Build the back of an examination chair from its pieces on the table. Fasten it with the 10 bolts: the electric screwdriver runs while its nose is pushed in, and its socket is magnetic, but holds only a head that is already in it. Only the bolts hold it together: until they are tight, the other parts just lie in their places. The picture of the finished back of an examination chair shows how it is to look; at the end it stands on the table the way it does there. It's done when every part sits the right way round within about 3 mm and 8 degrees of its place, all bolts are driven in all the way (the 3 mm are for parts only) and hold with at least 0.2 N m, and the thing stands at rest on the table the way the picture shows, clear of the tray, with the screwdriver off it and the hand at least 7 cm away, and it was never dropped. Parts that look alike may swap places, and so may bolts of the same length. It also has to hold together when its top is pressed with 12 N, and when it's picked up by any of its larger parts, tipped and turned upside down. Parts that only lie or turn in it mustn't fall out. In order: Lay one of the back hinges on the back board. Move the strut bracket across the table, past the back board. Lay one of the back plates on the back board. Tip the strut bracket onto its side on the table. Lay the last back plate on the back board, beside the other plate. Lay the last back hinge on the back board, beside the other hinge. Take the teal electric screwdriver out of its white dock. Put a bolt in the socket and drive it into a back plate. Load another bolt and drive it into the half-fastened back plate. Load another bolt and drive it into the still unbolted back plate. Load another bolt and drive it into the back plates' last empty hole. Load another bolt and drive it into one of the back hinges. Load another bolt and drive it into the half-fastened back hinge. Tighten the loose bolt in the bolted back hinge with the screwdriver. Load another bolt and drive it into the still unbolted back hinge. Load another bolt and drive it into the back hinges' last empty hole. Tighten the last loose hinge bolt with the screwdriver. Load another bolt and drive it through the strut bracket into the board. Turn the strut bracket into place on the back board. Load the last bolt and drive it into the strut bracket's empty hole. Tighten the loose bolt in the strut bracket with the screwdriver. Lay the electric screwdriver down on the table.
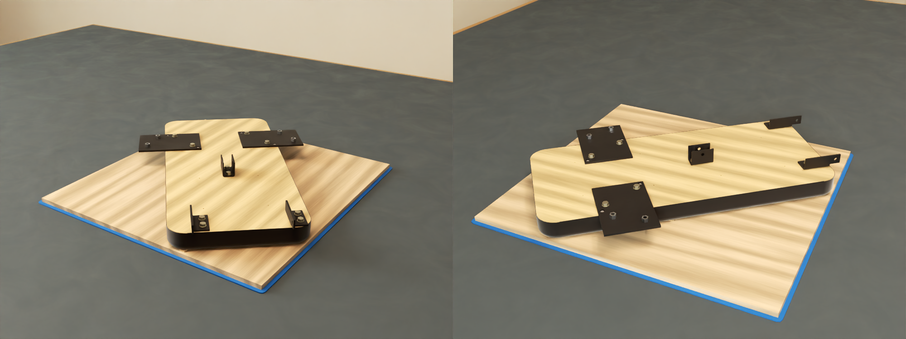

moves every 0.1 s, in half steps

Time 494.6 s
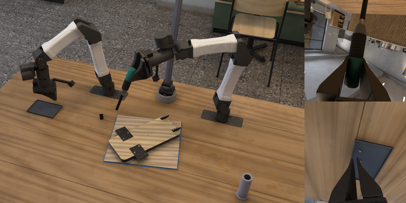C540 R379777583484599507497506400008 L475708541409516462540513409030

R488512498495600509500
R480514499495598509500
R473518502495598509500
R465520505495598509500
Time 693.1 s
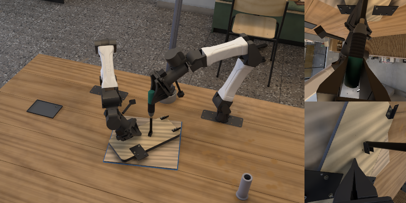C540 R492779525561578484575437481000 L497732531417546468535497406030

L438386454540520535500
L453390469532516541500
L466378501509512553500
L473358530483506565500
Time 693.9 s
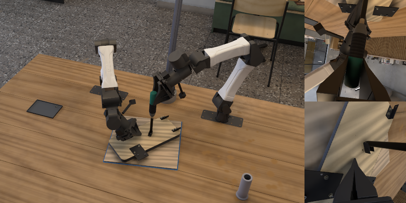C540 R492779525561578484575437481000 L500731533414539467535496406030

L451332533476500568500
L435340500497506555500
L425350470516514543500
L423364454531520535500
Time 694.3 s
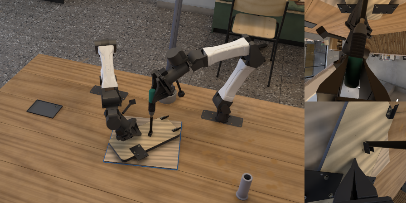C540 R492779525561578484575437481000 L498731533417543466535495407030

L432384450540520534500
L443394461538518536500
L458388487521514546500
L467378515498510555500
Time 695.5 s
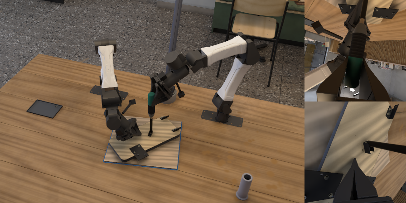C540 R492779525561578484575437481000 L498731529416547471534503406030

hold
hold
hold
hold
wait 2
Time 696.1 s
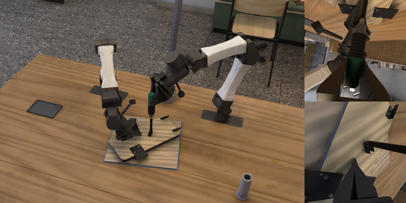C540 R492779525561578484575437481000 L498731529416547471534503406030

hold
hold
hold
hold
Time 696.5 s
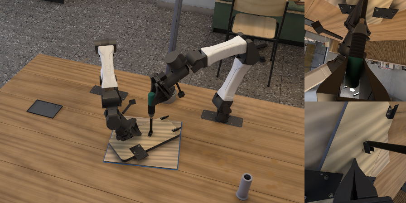C540 R492779525561578484575437481000 L498731529416547471534503406030

hold
hold
hold
hold
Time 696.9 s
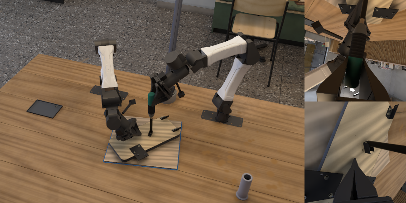C540 R492779525561578484575437481000 L498731529416547471534503406030

hold
hold
hold
hold
hold
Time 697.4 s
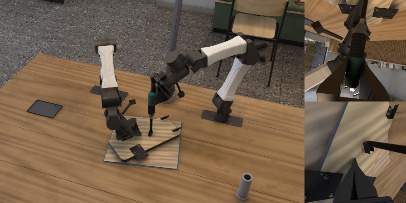C540 R492779525561578484575437481000 L498731529416547471534503406030

hold
hold
hold
hold
hold
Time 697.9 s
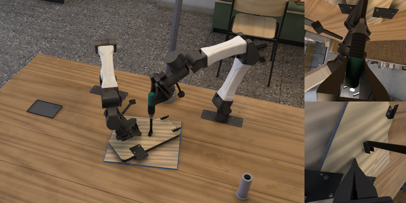C540 R492779525561578484575437481000 L498731529416547471534503406030

L461392505488504546500
L465374514484504552500
L472360537471502561500
L483354570456498572500
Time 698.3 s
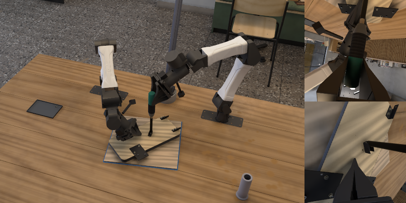C540 R492779525561578484575437481000 L498731532416544468535499406030

L484360578454496573500
L473370556467498563500
L457368522489502552500
L443354487510508546500
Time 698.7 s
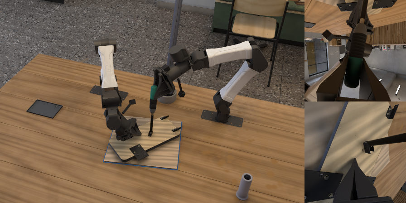C540 R492779525561578484575437481000 L500732540415533458538482409030

L432352461527514539500
L430362440539516532500
L438376439543518532500
L450390445541514533500
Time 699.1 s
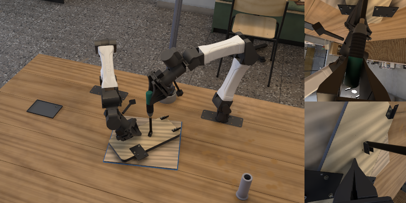C540 R492779525561578484575437481000 L495731529418551472533502406030

L461392468525512540500
L470380501501508549500
L474374532478502557500
L478374558458498562500
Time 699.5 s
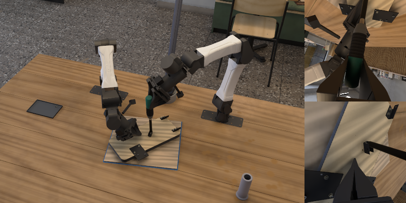C540 R492779525561578484575437481000 L496731525418552477533510406030

L478380558459496558500
L472392531474500547500
L467398509487502542500
L467398505
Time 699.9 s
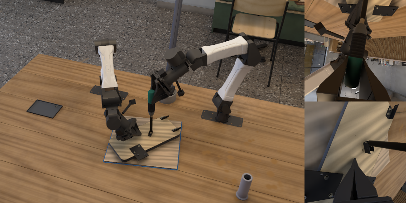C540 R492779525561578484575437481000 L498730532417545468535498406030

hold
hold
hold
hold
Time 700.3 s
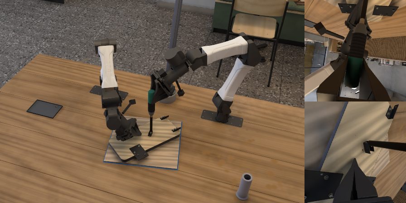C540 R492779525561578484575437481000 L498730532417545468535498406030

L467398503
hold
hold
hold
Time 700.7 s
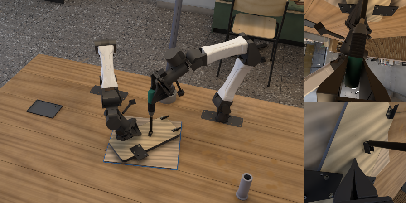C540 R492779525561578484575437481000 L498730532417545468535498406030

hold
hold
hold
hold
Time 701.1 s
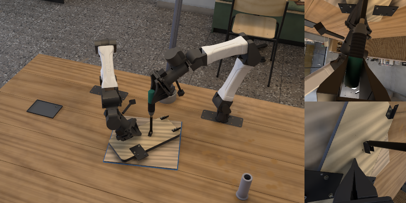C540 R492779525561578484575437481000 L498730532417545468535498406030

hold
hold
hold
hold
hold
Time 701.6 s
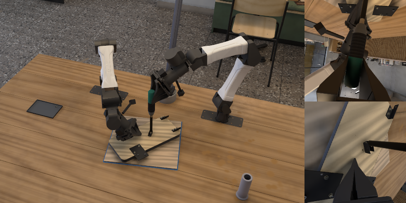C540 R492779525561578484575437481000 L498730532417545468535498406030

hold
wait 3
L468402502491504541500
L474408500491502536500
L484416513482500535500
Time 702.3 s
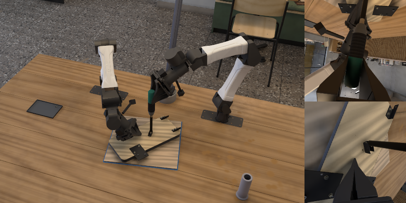C540 R492779525561578484575437481000 L498730532417545468535498406030

L500424543466496540500
L508436557458494539500
L498446544465494531500
L484446513482498520500
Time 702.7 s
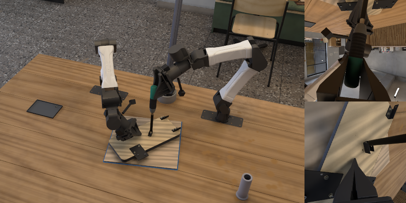C540 R492779525561578484575437481000 L500732541416534458538482409030

L469434478505502513500
L461430451525506507500
L459436430540508503500
L465446426547508505500
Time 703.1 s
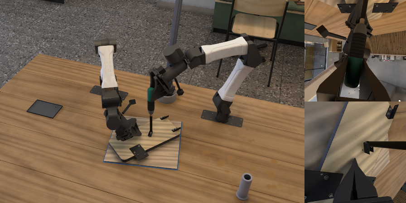C540 R492779525561578484575437481000 L497731533418546466535494407030

L475454434544506508500
L486454456532502515500
L496452480506498521500
L501450513480496525500
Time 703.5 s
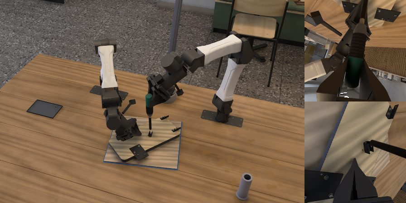C540 R492779525561578484575437481000 L496729525418553479533515407030

L502448542460494529500
L501448549457494528500
L495452530
L491454504486498519500
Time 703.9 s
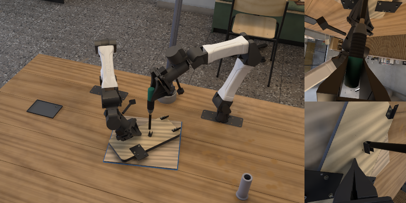C540 R492779525561578484575437481000 L498728532416543468535499406030

hold
hold
hold
hold
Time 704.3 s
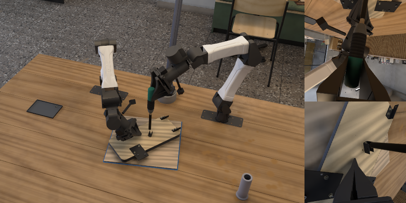C540 R492779525561578484575437481000 L498728533416543467535498406030

hold
hold
hold
hold
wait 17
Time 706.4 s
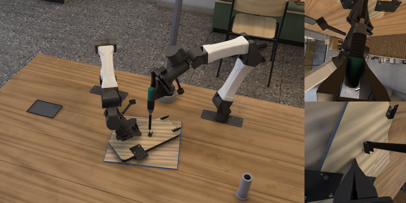C540 R492779525561578484575437481000 L498728533416543467535498406030

hold
hold
hold
hold
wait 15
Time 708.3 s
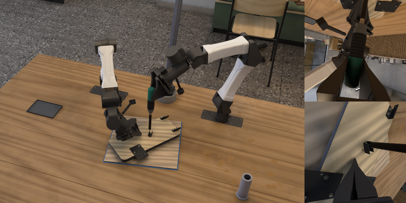C540 R492779525561578484575437481000 L498728533416543468535498406030

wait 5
R463600541521500535500 L488454492494500517500
R467590535517500530500 L488452487496500517500
R475570528514500523500 L492452480499498513500
R483546518510500513500 L498450464501494513500
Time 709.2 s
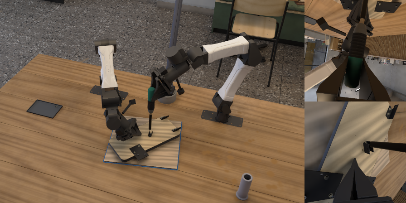C540 R492779525561578484575437481000 L498728532416544468535500406030

R491526510506500509500 L499450455501492513500
R495508504503500503500 L499454455501492513500
R498488501501500502500 L496464465
R503464501499500498500 L492474475
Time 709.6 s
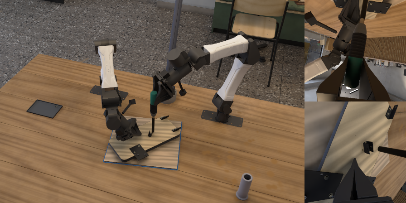C540 R492778525562577484575436480000 L501727524418546465540502408030

R493448494494502500500 L488480486495500515500
R481440486488502503514 L486484493493500516500
R453452480486506508513 L481486497
R423474482486512514500 L476482495495502513500
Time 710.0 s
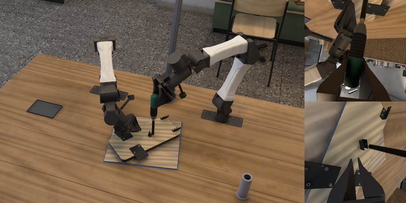C540 R488772524560578481576437480013 L501730524418546466540503409030

R399488485486516519500 L467468494493502516500
R386492490487516521500 L462456492492502518500
R380496502489518522500 L465450493492502518500
R379498510492518523500 L465446493
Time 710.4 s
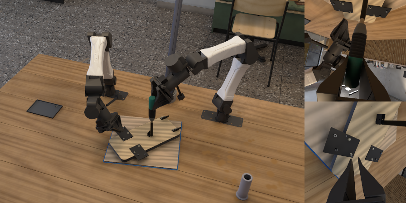C540 R466770521547582468581445477013 L498732524418547467539503408030

R382498518495516524500 L467444494491502521500
R384500522496516523500 L468444496491502521500
R386504527500516522500 L470446495
R386506533503516523500 L472448494492502518500
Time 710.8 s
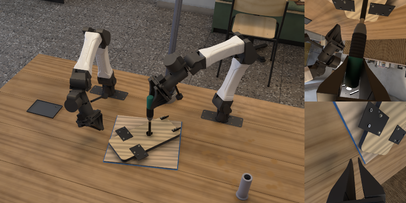C540 R444771523530587461585457469013 L496732524418546467538503408030

R388506539505516522500
R392504548506516521500
R398506557510514520500 L482448492494500517500
R401508564512514519500 L487448488493498516500
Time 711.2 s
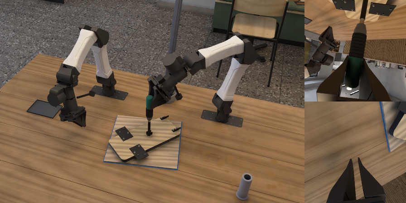C540 R422772531514592462586470459013 L496731524418546467538503408030

R406514571516514517500 L488448487495498513500
R409520578519514514500 L490448487
R415520582520512511500
R420520584521512509500 L487454490
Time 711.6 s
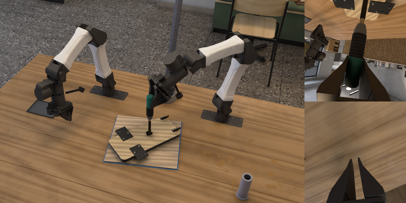C540 R403775544501595470584483449013 L497730523418547467539503408030

R428522588525512507500
R429524591526512505500
R433522596525510503500
R437518599524510501500
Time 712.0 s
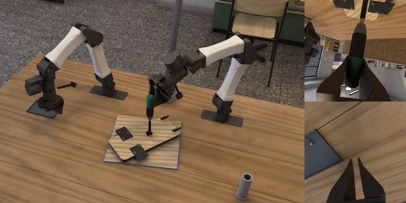C540 R389779561494599484581495441013 L497730523418547467539503408030

R446516595523508499500
R455514585521508498500
R469516567516506498500
R482520546512504497500
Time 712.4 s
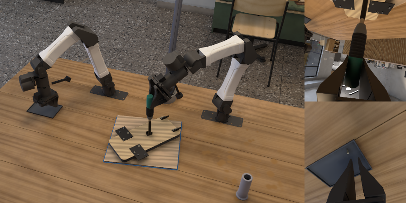C540 R380782577494600497577503437013 L497730523418547467539503408030

R492526529
R499532518
R503534512505500496500
R504528509
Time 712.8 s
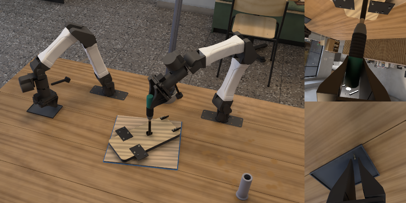C540 R379786579495600499577503436013 L497730523418547467539503408030

hold
R500512506
hold
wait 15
R500510506502500499494
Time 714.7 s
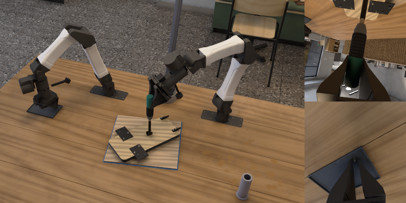C540 R379787580495600499577503436013 L497730523418547467539503408030

L483446494
L479430496493498516500
R502510506504500498497 L466414501490498523500
L450404510489498531500
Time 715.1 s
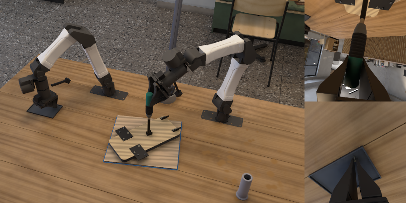C540 R379787580495600499577503436006 L495726523418545465540503408030

R502506506 L433400525488498539500
R505500507502500499506 L423392538488498546500
R502492504501498502500 L421388550493498551500
R496484502502494504500 L425386554496496554500
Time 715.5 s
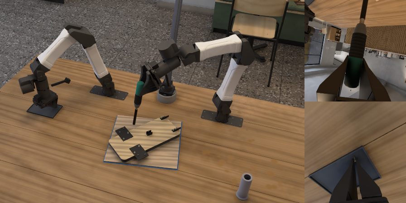C540 R379787580495600499577503437006 L484716531412531463540505408030

R493480499502480504500 L435388552499496550500
R488482496502460504500 L450394546499498546500
R483484494502434506500 L465406531501498540500
R481488495502414506500 L479420517501498534500
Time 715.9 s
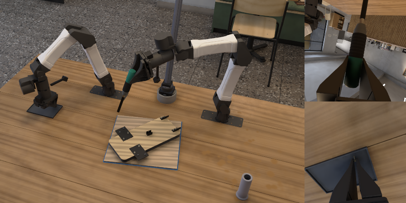C540 R378786580496600500591504458006 L475708540409516462540512409030

R481492495504404505500 L486430508
R481496497506404504500 L490436502
R486496497504418505500
R490494497503440503500
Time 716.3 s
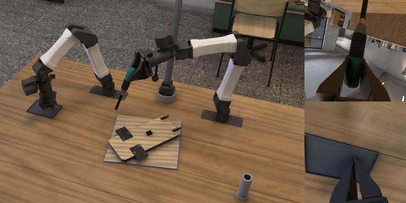C540 R374785579495600499598505519006 L475707541408515462539513409030

R495500498503464501500
R497512499502482499500
R501514502502492499500
R503512501502496499515
